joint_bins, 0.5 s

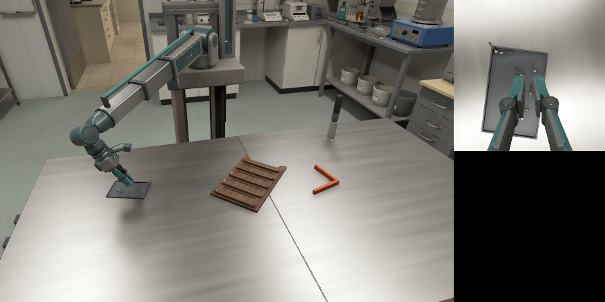R joints 39 79 172 172 24 -94 -123, 681 -390 69, 7 47 -88, 99 -14 1, 10. Torso joints 689. Base. Camera 1616 -243 773, -81 20 -55, 24 97 0

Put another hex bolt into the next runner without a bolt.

131 125 130 130 134 128 129 28 128 128 128 128
